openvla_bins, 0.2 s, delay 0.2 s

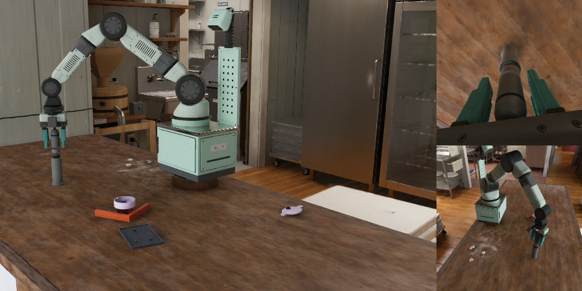R -632 -4 1898, -2 97 24, 98 -3 19, 52. Camera 597, 1 -97 -23

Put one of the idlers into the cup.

128 110 124 128 128 128 141
